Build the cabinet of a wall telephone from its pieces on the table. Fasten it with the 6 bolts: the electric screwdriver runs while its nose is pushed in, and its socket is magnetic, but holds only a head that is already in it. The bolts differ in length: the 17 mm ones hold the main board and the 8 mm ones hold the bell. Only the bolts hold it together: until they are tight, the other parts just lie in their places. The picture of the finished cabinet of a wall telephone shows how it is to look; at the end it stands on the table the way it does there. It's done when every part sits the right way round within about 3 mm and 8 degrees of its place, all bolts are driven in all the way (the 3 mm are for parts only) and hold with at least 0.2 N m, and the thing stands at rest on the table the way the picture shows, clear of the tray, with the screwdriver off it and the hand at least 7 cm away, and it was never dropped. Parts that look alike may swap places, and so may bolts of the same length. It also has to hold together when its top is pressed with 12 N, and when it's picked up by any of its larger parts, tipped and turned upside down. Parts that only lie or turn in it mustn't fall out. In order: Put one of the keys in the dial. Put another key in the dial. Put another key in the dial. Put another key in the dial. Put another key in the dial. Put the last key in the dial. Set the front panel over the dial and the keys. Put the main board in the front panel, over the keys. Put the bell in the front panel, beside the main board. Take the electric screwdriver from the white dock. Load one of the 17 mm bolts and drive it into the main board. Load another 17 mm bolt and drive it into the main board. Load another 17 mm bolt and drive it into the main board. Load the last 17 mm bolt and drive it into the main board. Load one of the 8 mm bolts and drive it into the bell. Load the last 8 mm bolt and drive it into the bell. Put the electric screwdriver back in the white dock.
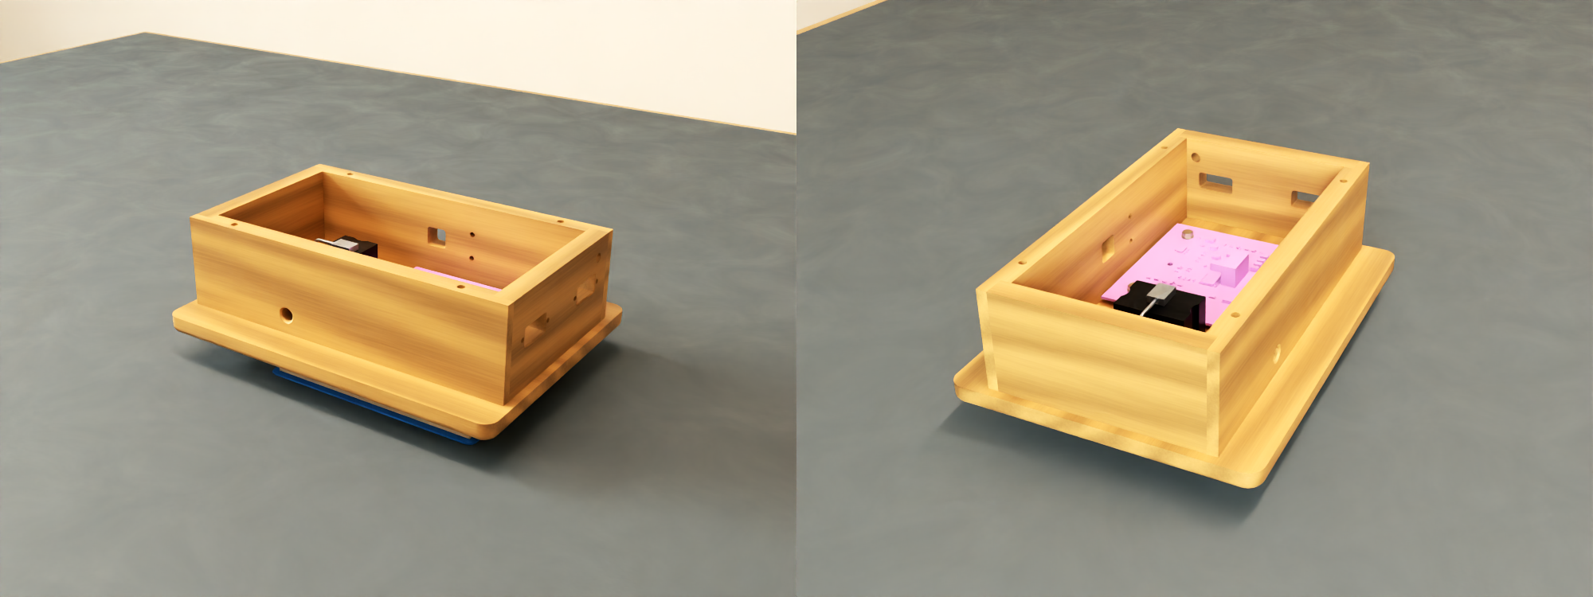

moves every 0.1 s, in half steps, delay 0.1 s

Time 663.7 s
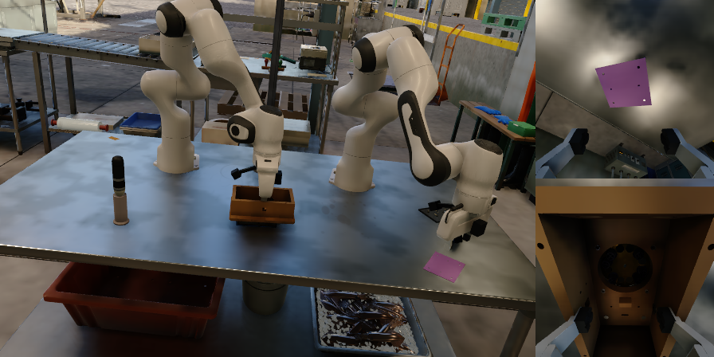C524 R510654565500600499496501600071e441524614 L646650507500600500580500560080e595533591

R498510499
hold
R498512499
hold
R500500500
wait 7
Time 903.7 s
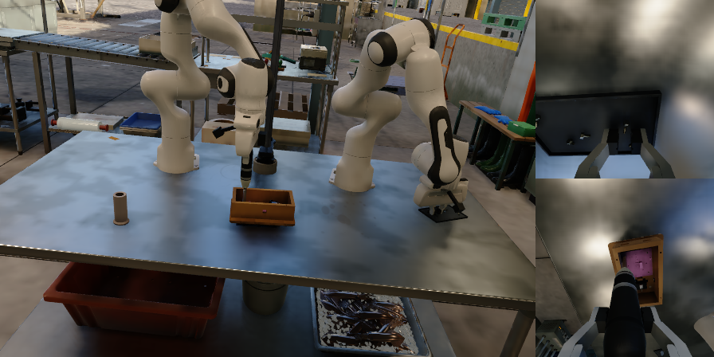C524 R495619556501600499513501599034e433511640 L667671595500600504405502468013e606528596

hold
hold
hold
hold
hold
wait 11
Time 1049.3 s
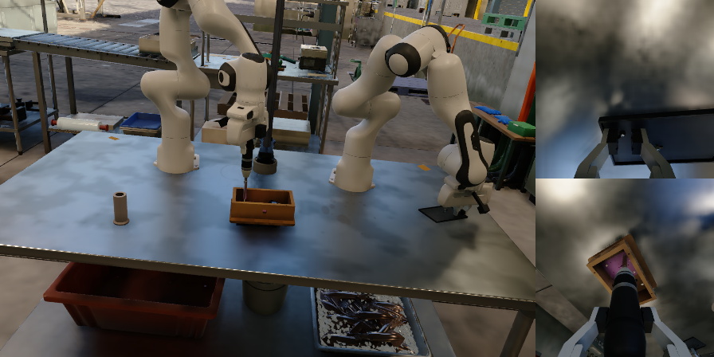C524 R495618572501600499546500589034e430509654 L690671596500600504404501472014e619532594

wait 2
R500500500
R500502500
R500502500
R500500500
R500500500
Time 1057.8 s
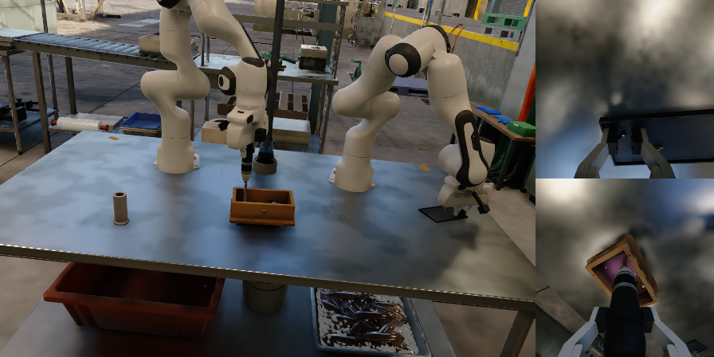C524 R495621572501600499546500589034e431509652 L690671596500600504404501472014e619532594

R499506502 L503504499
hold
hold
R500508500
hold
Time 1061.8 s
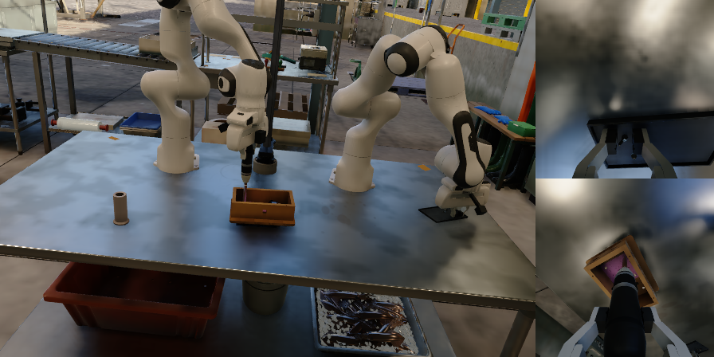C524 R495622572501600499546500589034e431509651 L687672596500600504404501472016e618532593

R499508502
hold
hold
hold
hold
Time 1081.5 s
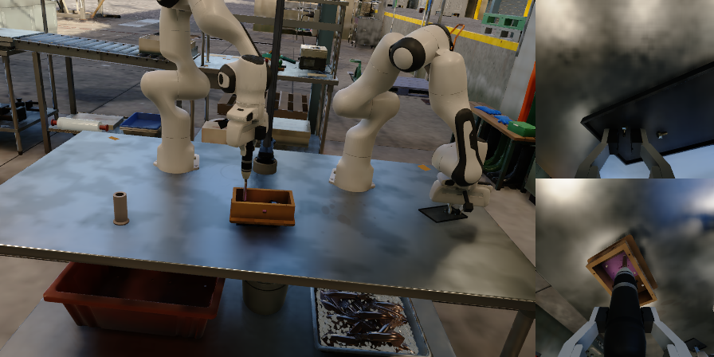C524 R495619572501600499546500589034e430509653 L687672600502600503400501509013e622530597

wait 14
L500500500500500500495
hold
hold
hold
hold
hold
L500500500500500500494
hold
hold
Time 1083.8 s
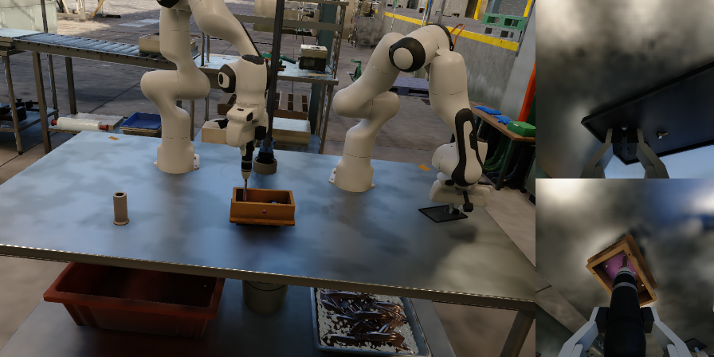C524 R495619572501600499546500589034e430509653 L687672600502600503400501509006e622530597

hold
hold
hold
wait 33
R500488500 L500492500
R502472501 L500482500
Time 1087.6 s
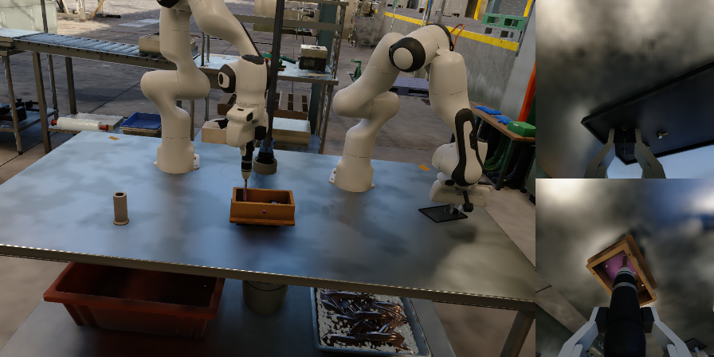C524 R495619572501600499546500589034e430509653 L687672600502600503400501509002e622530597

R506458499500502500500 L498474496501504503500
R510452499500504500500 L489470495501510506500
R520452503499508497500 L477468488501520510500
R534454507500512493500 L467468482502528515500
R553464509499518490500 L456472475502536520500
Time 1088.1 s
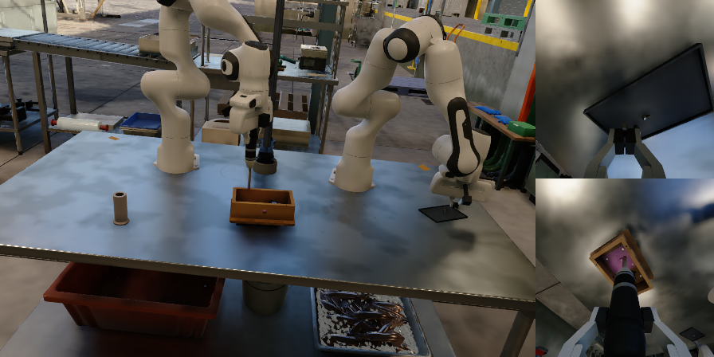C524 R498608573503600499550500586034e428508658 L684665598496600504402496520002e618524603

R571476511498524487500 L448476470500546526500
R587488516498528485500 L437482468498552529500
R595498521500532481500 L428484468496554533500
R601500523499536478500 L424484467493554534500
R602500521502536478500 L421484468491554534500
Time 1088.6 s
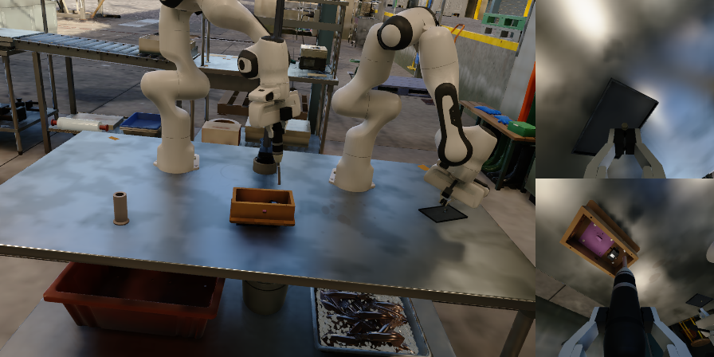C524 R520604577515599496571492570034e431509656 L667659590474596509426474561002e614518612

R603498519502534478500 L418484468487554537500
R602498518504534479500 L416484469484552537500
R602498518505534477500 L414484473480550537500
R604498517506532475500 L411484476476548539500
R605500520506532475500 L408484481476546539500
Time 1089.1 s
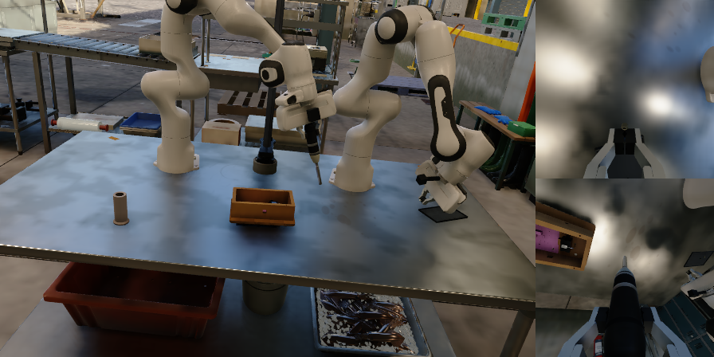C524 R547604582532594491587475542034e439511646 L644655583450585515476469592002e613515618

R604500522509534475500 L406482484473544540500
R604500522509532475500 L414482491474540538500
R602500518510530476500 L425484496477534533500
R592504515509526477500 L437486499480526528500
R581508510508522479500 L448490501481520523500
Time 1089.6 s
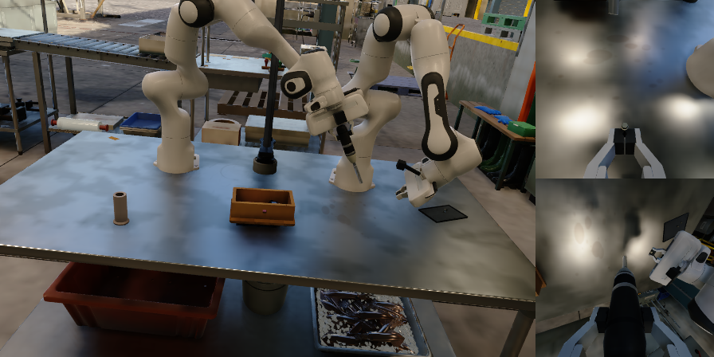C524 R575604587547587486588454512034e451518634 L622650581432570521520490598002e611515619

R565512505506518483500 L467494501488512516500
R551512501505512489500
R534512498502506492500
R520514498500504496500
R508510498
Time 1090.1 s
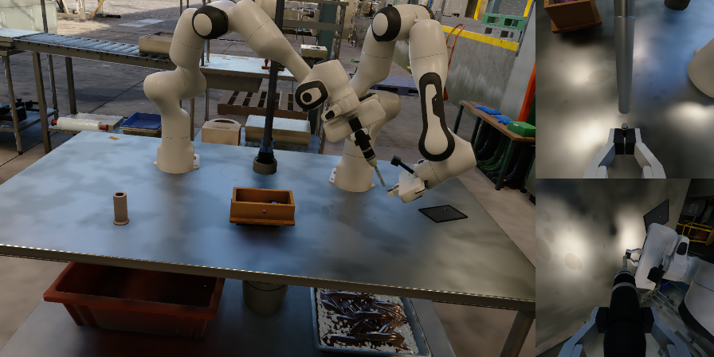C524 R589608588554583484583445498034e462525630 L616649581427565521527499596002e611515619

hold
L500498500
hold
R500498500
hold
hold
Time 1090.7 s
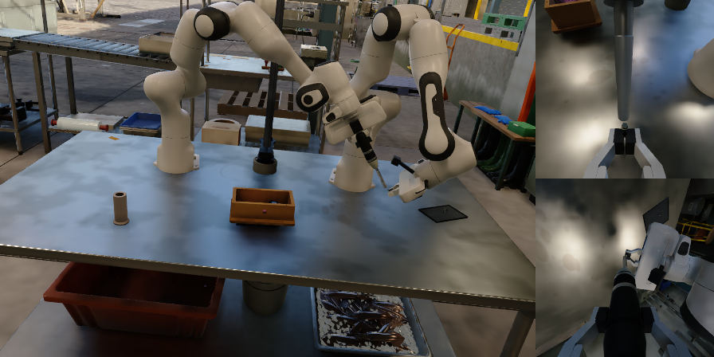C524 R590609588554582484583445498034e463526630 L616649581427565521527499596002e611514619

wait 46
R503500499
R507502500
R510504499
R508502498499500497500
R504502498
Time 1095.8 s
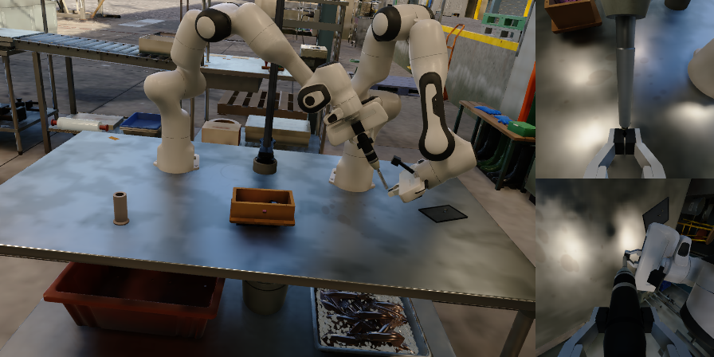C524 R592610587554582484583445498034e464527629 L616649581427565521527499596002e611514619

R503504499
R503504499
R502504501
R503506499
R506508499
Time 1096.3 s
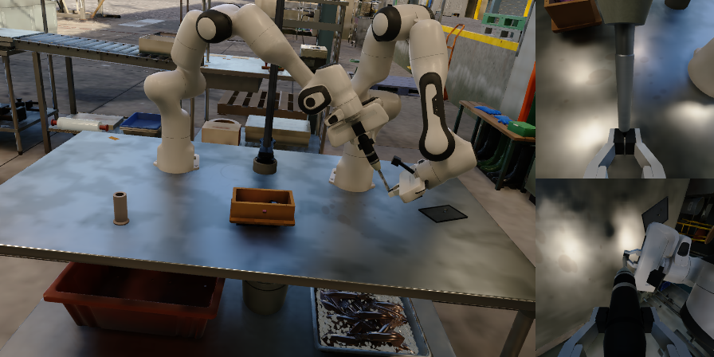C524 R592611587555582484583444498034e465528629 L617649581427565521527499596002e611515619

R506510499
R507512497
R508512498
hold
R503504499
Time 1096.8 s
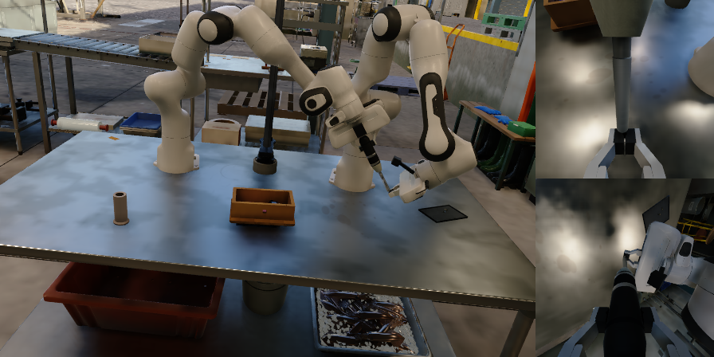C524 R593612587554582483583444498034e466529628 L617649581427565521527499596002e611515618

R497502501 L496498500
R497502501
R499504502
hold
hold
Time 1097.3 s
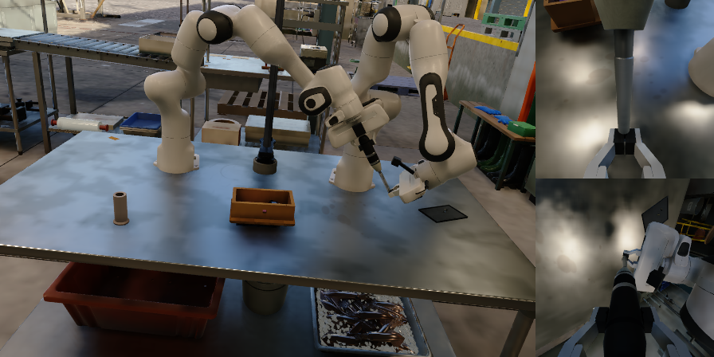C524 R593611587555582484583444498034e466528628 L617649581427565521527499596002e611515618

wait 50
R500500500
R498498499
R496494500
R494492501
R495488504 L500498500
R495490504
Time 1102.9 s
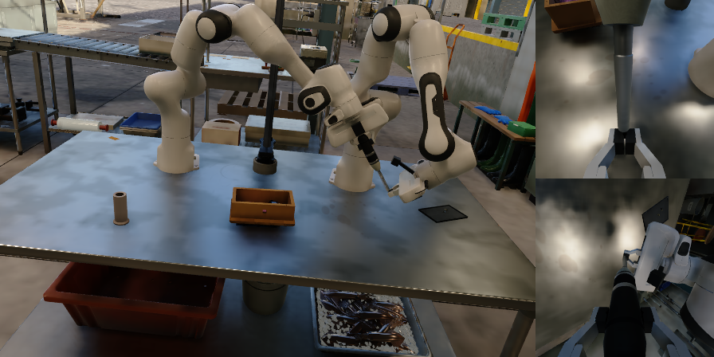C524 R592610587555582484583444498034e465528629 L616649581427565521527499596002e611515619

hold
R500496500
hold
hold
hold
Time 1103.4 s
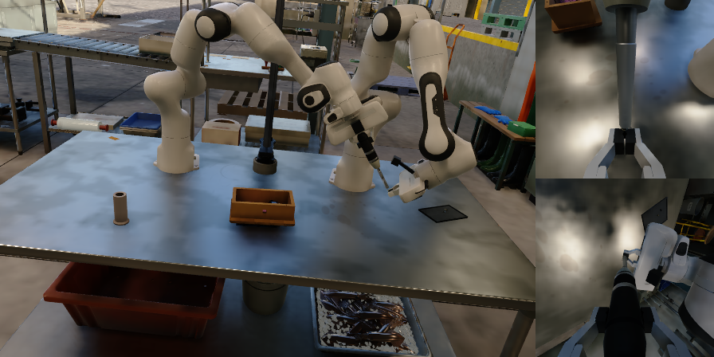C524 R591609588555582484583444498034e464527629 L616649581427565521527499596002e611515619

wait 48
R498500499
R498502499
R498502499
R498502499
hold
hold
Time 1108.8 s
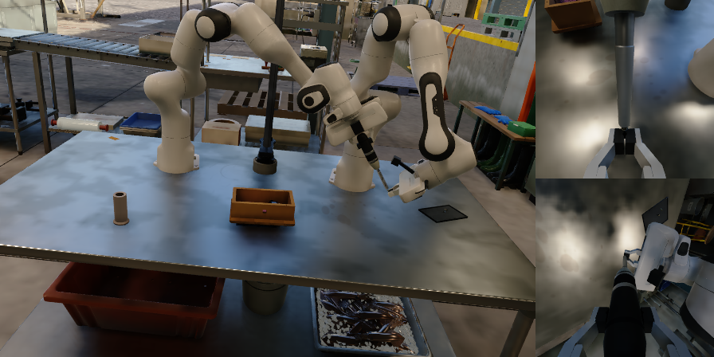C524 R591610587555582484583444498034e464527629 L616649581427565521527499596002e611515619

hold
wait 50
R502500501
R503502502
R503504499
R504502498
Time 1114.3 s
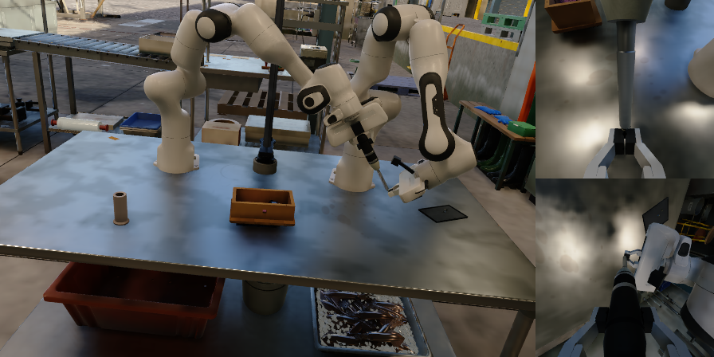C524 R592611588555582484583444498034e465527629 L616649581427565521527499596002e611515619

R503502499
R502502501
R501504498
R502504497
R504508498
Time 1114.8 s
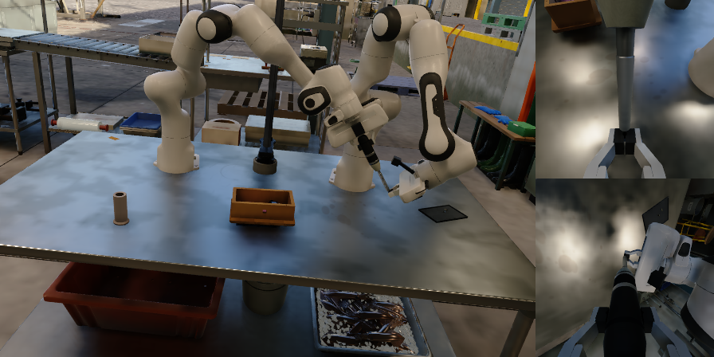C524 R592611587555582484583444498034e465528629 L617649581427565521527499596002e611515619

R506510499
R507512500
R508512498
hold
R501506498
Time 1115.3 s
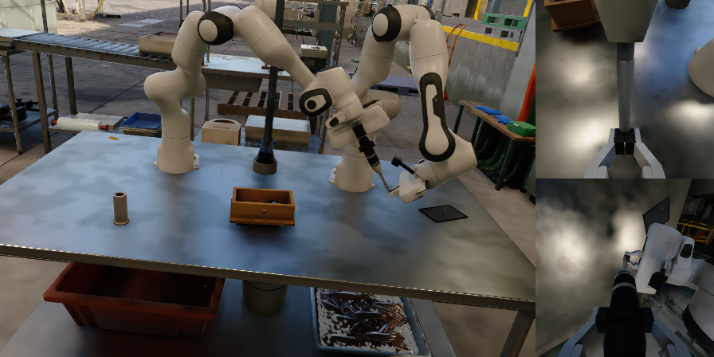C524 R593613587555582484583444498034e466529628 L617649580427565521527499596001e611515618

R497502501
R494500501
hold
hold
hold
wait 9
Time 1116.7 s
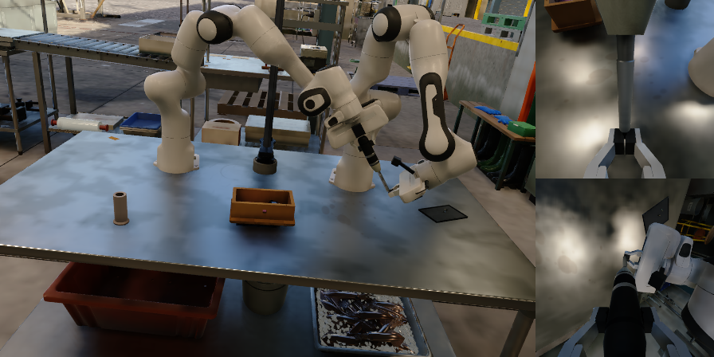C524 R592612587555582484583444498034e466528628 L617649581427565521527499596002e611515618

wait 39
L497498501499500502514
L497498501499500502512
hold
R502500501
hold
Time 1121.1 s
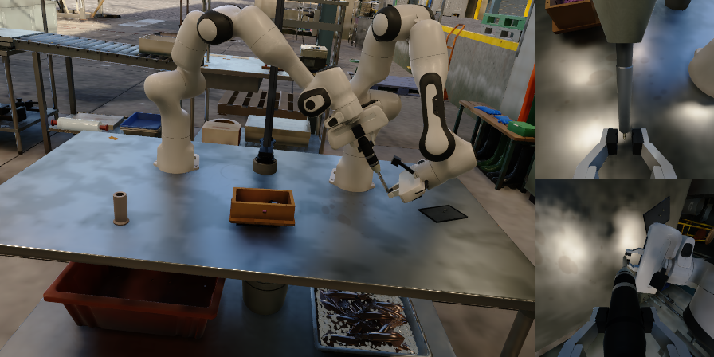C524 R592613587555582484583444498034e466529628 L616649581427565521527500596014e611515619

hold
hold
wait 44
R494490501 L507496497501500498500
R487482502499498502500 L516490493502498497500
R476472497495492504500 L530486486506494494500
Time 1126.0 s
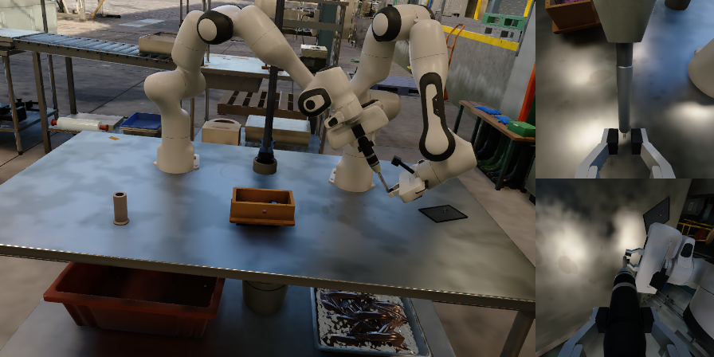C524 R592612587555582484583444498034e466528629 L617649580427565521527499596014e611515619

R465466492494488506500 L540484478510490492500
R449458483493482512500 L553484467515484488500
R435452479490474517500 L564484462519478484500
R420454470485464521500 L574490456523472479500
R411458466484458523500 L582498452526466474500
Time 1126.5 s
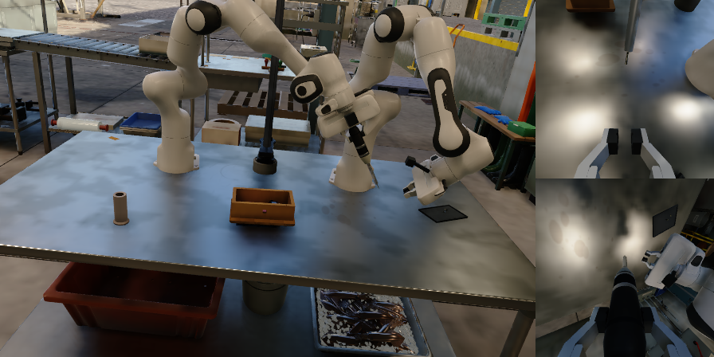C524 R581603584550586486587452514034e455521631 L629644573431569520514486598014e612515618

R404464462486454527500 L588502453530460471500e497520458
R401468462485452528500 L591502455531456470500
R398476460486450527500 L587506462529454468500
R396484459488450528500 L582510473526452469500
R397494458490448527500 L576514488524448468500
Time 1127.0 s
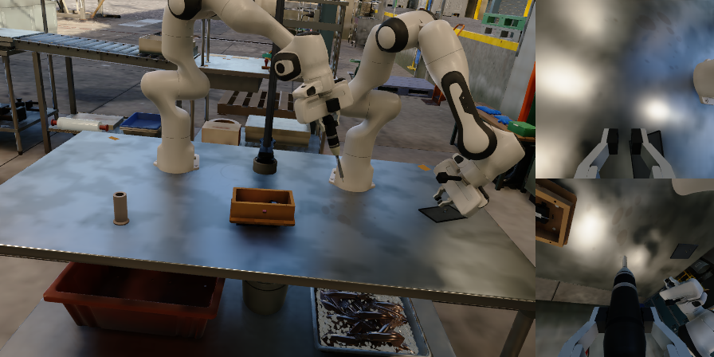C524 R555594575534594491578477558034e442513639 L652644561444581517471461588014e613520607

R398502460493446526500 L573514500523446467500
R398508460496446526500 L565518517520446468500
R400514460496448526500 L557520533519444469500
R406524461500452523500 L547522550516444470500
R418536468502456520500 L538522564513444471500
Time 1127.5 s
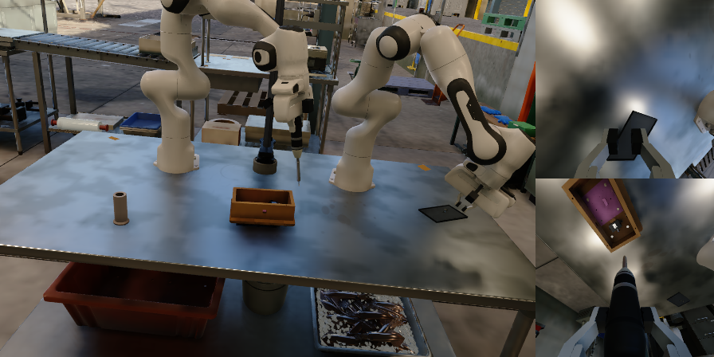C524 R528595564514599496543497590034e436511644 L671649563462592512422461550014e612523603

R434546473501466514500 L529524574512442472500
R452556480500474512500 L521526584510442473500e482494506
R469558486502484508500 L513530590507444474500
R486552492501492506500 L509532595506446475500
R497542498 L504534592505450477500
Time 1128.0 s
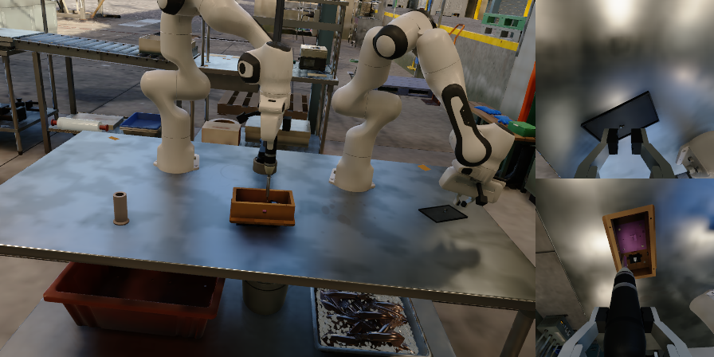C524 R512608557502600500514500599034e436512638 L679655583482598507402482497014e609522604

R500536500 L503538586503454480500
R500522500 L500540575501462484500
L497540562501472487500
R500498500 L497536543501480491500
L498532529500486496500
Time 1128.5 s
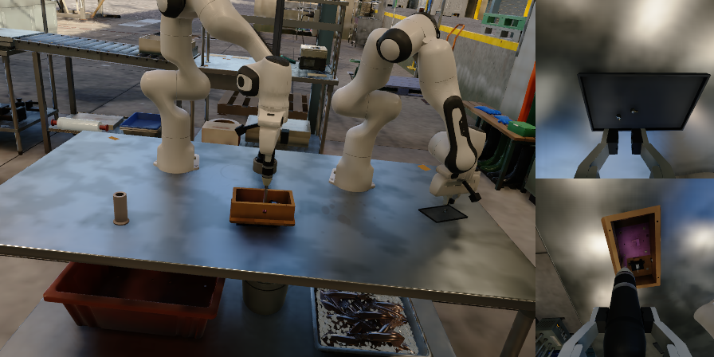C524 R512616557501600500513500599034e437513634 L680665604497600504409499458014e613525601

L501526514499494497500
L501520503
L501512498
hold
hold
